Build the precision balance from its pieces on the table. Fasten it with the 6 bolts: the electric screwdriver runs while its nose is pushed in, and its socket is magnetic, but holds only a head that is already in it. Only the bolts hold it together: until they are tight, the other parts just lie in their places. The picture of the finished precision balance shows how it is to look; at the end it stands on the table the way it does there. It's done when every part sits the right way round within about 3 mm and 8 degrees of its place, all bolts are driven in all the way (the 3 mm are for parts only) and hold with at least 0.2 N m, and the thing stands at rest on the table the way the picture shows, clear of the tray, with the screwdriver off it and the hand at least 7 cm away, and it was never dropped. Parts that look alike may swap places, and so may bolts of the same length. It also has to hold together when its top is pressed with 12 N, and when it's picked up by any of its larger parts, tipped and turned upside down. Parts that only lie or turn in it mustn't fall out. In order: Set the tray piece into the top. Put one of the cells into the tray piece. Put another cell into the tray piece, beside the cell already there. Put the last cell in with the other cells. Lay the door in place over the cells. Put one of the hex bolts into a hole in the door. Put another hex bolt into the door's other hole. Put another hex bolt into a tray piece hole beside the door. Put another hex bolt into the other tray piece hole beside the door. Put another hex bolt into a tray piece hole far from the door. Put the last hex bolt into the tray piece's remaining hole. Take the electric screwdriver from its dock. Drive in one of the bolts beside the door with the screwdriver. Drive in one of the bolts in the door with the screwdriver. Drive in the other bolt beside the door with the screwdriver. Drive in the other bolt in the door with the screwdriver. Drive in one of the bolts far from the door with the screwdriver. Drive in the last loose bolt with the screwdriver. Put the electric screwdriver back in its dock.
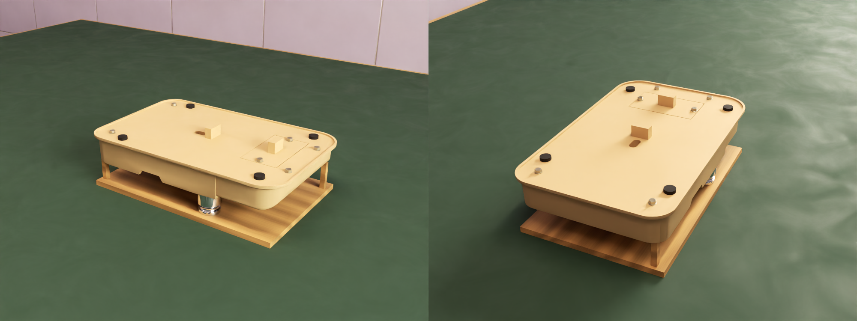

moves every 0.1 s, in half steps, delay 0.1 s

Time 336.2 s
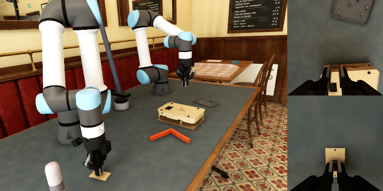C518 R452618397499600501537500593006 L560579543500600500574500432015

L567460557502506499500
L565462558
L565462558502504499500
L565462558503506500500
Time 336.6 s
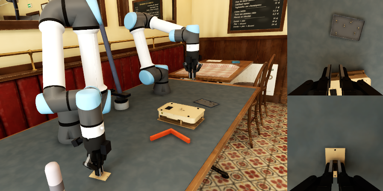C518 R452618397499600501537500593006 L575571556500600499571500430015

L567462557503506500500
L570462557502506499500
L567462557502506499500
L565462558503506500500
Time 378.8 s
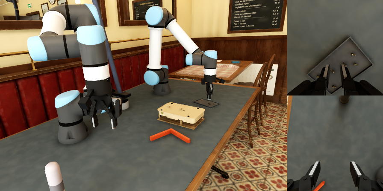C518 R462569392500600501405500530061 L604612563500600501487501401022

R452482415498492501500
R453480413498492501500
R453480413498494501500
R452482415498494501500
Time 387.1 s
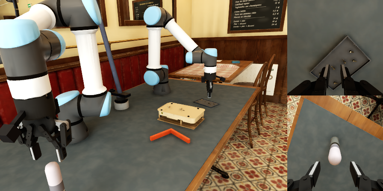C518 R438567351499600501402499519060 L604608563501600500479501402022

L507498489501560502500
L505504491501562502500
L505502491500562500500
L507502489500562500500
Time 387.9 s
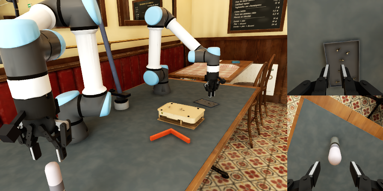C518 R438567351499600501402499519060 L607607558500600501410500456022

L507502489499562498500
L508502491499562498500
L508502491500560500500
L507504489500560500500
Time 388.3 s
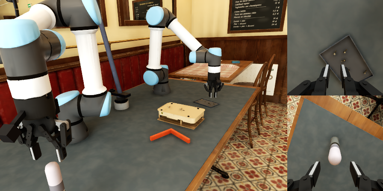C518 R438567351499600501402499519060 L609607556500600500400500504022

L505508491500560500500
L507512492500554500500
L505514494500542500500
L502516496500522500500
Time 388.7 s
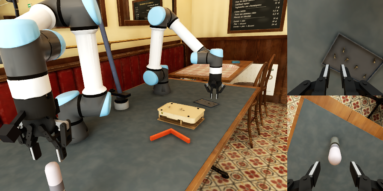C518 R438567351499600501402499519060 L610609554500600500412500547022

L499516498
L500508500
hold
hold
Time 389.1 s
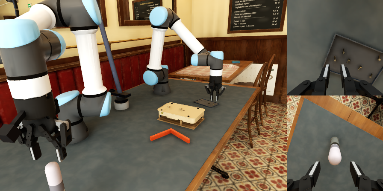C518 R438567351499600501402499519060 L610612554500600501417500555022

hold
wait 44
L500502500500498500488
L498510501499492498500
L498518501499488498500
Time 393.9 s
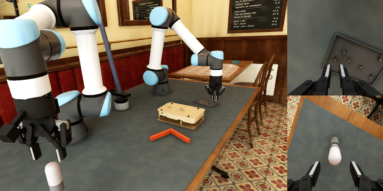C518 R438567351499600501402499519060 L610612554500600500416500554009

L497522502500486500500
L498520501500490500500
L500518500500496500500
L500514500
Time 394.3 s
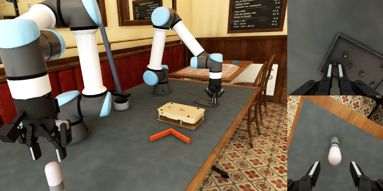C518 R438567351499600501402499519060 L610617554500600500412500547010

L500510500
L500504500500500500490
hold
hold
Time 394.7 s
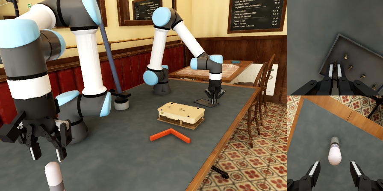C518 R438567351499600501402499519060 L610618554500600500412500547006

hold
hold
hold
hold
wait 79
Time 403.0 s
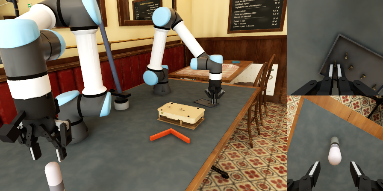C518 R438567351499600501402499519060 L610618554500600500412500547006

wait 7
L500498500
L500490500
L496476498502500499500
L488460494505500496500
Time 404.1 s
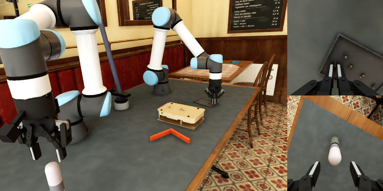C518 R438567351499600501402499519060 L610617554500600500412500547006

L475450484511502494500
L451450470518504491500
L432450461524506489500
L424452460527508486500
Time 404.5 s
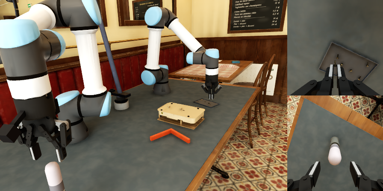C518 R438567351499600501402499519060 L602606549507599510413501549006

L421452460527508486500
L421454460528506484500
L420456458528506484500
L419462457528508484500
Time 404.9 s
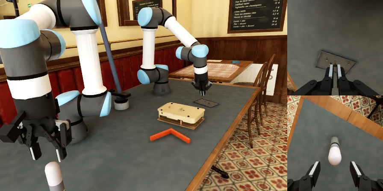C518 R438567351499600501402499519061 L585596540520594529416501554006

L420470456528508484500
L419476454528506484500
L417484455529506482500
L419492454528506481500
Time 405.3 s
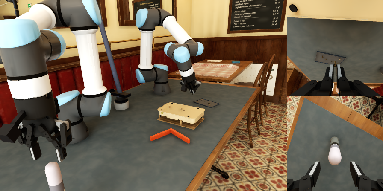C518 R438567351499600501402499519061 L567589531534582545419501559006

L418500452530506480500
L416508451530508480500
L415514452530508480500
L416516454528506478500
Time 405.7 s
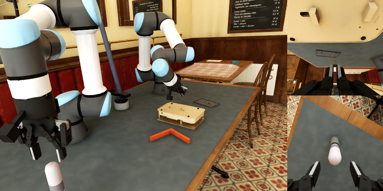C518 R438567351499600501402499519061 L548589520549565558423501564006

L418516452528506478500
L419516454527506479500
L426520456524506479500
L448530469518504484500
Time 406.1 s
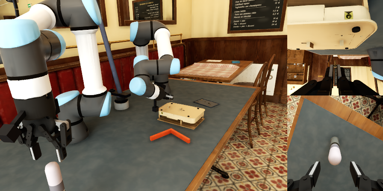C518 R438567351499600501402499519061 L530591510562544565427500568006

L473536485511500491500
L491532495
R500500500 L499522498
L500512500
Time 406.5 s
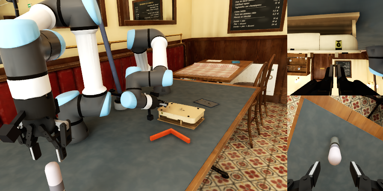C518 R438567351499600501402499519061 L525598506565536567428500569006

hold
hold
hold
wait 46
L502502503
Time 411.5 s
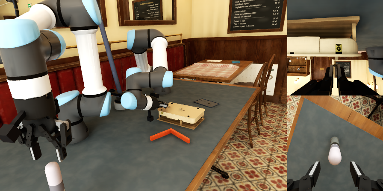C518 R438567351499600501402499519061 L525599507564536567428500569006

L501506504
L501510502
L499510498
L499508498
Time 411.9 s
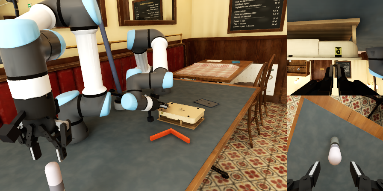C518 R438567351499600501402499519061 L525600507564536567428500569006

hold
L500502500
L500502500
L500504500
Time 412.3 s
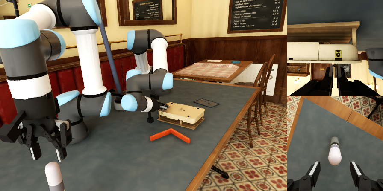C518 R438567351499600501402499519061 L525601507564536567428500569006

L500504500502500499500
L500502500505500496500
L499502498505500494500
L499504498505500494500
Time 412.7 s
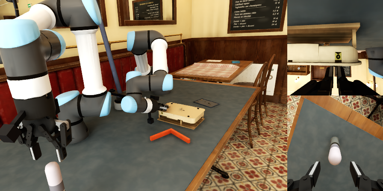C518 R438567351499600501402499519061 L525602507565534568428500569006

L499504498508500494500
L499504498508500494500
hold
hold
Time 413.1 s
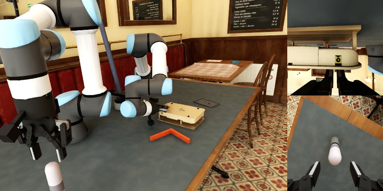C518 R438567351499600501402499519061 L524603506566528570428500569006

hold
hold
hold
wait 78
L500500500502500499515
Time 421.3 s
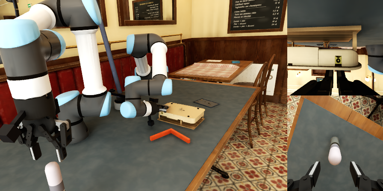C518 R438567351499600501402499519061 L524603506566527570428500569006

L500500500502500499505
hold
L500494500
L500484500498500501511
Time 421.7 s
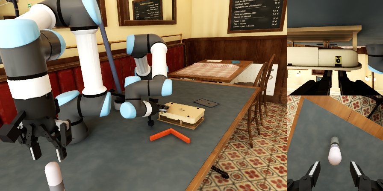C518 R438567351499600501402499519061 L524603507566526570428500569011

L504472505497494502500
L510464510495484504500
L523466520491468507500
L536476533483454511500
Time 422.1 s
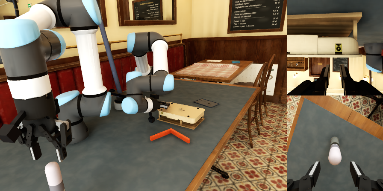C518 R438567351499600501402499519061 L525597508562529573424500565022

L543484540479446512500
R500500500 L542490538479446512500
L547492537476444508500
L548490539475442507500
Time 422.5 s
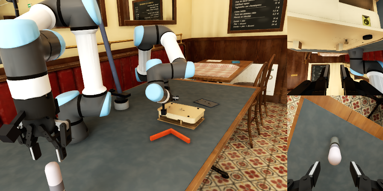C518 R438567351500600501402499519061 L534593515530544585406500533022

L547492537474442502500
L543494535474444500500
L543496535476444498500
L545496536475444497500
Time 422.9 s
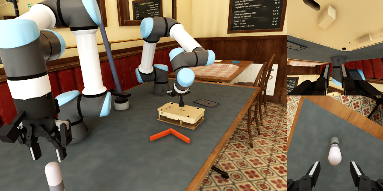C518 R438567351500600501402499519061 L544592524493560580400501491022

L545498536474444492500
L544500534476444488500
L546502533479446489500
L548504533479446486500
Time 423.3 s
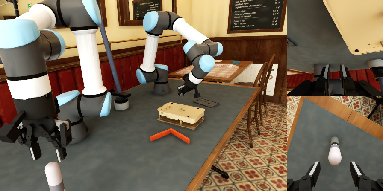C518 R438567351500600501402499519061 L553592532467574559413501450022

L547506535481446482500
L547508535484446479500
L548512536486446478500
L548516536487444477500
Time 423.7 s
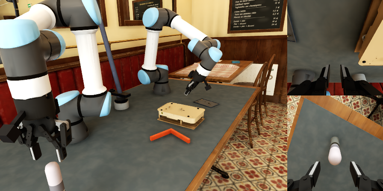C518 R438567351500600501402499519061 L564593539458585532441501419022

L547518535490446477500
L547520535492446476500
L548524536495444474500
L548526536498446474500
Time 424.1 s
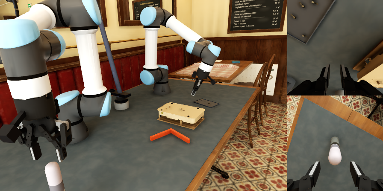C518 R438567351500600501402499519061 L575597547464593508480500402022

L548528536502446473500
L548526536505446474500
L551526536506446475500
L553524535509446475500
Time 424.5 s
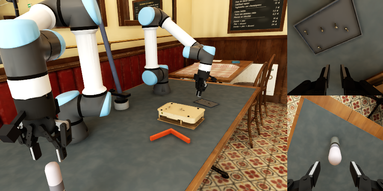C518 R438567351500600501402499519061 L585603555482598496522501402022

L547526532510452477500
L539530528509460483500
L523528517507476489500
L508522507
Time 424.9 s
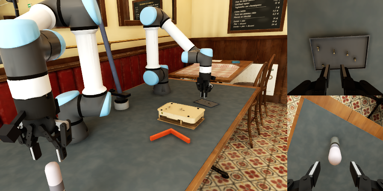C518 R438567351499600501402499519061 L595609562497600498556500417022

L501514502
L500506500502500499500
hold
hold
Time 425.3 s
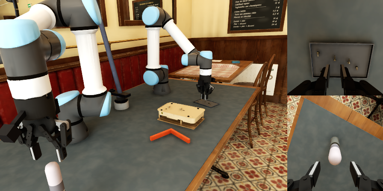C518 R438567351499600501402499519061 L596612563499600500559500419022

hold
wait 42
L500502500500500500488
L500508503499502498500
L500516503499504498500
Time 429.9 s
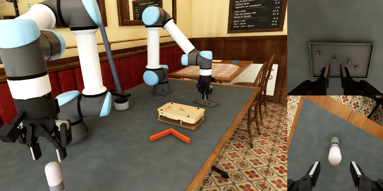C518 R438567351499600501402499519061 L596612563500600500559500419011

L501520502500506500500
L501520502
L500518500
L500514500
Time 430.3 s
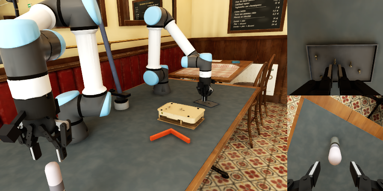C518 R438567351499600501402499519061 L596616563500600500556500417010

L500508500
L498504501500500500490
hold
L500502500
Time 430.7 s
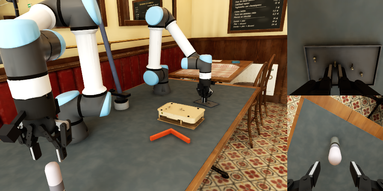C518 R438567351499600501402499519061 L596618563500600500556500417006

hold
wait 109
L500494500
L497486500
L494472495498500501500
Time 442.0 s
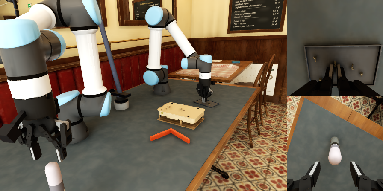C518 R438567351499600501402499519061 L596618563500600500556500417006

L487462490495502506500
L466460476491506517500
L445466459484508528500
L434474450479510534500
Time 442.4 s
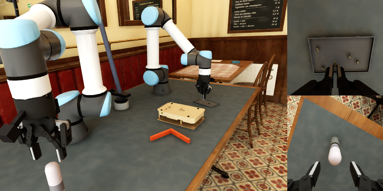C518 R438567351499600501402499519061 L592611561494600496555500416006

L427478445477512538500
L426478443478512540500
L426476443479510542500
L423476443477510543500
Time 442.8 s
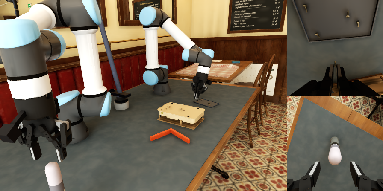C518 R438567351499600501402499519061 L577605549469594483548500412006

L422476444477512543500
L419476444480512543500
L423478443483510543500
L423476443481510545500
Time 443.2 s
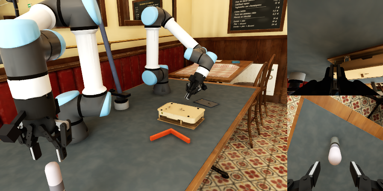C518 R438567351499600501402499519061 L560600537441577474540500408006

L424474445481510545500
L430474448485510542500
L433480453486510541500
L449498464489508531500
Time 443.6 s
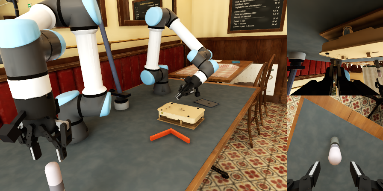C518 R438567351499600501402499519061 L544595526419552472532500405006

L471518479493504521500
L487524490
L494522499
L498512501
